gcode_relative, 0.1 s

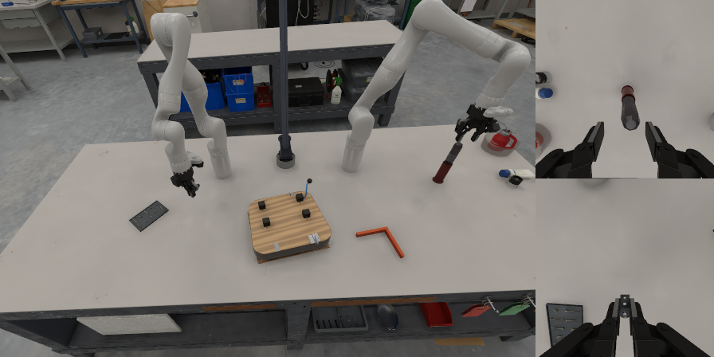R 297 -425 130, 0 -1 -100, 60 80 -1, 11. L 191 732 261, -1 0 -100, 0 -100 0, 56. Camera 1043 -77 929, -71 -2 -71, 2 100 -5

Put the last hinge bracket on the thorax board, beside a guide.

T1 G91 G1 X0.6 Y11.6 Z0.4 A0.2 B-0.1 C6.2 S6.1
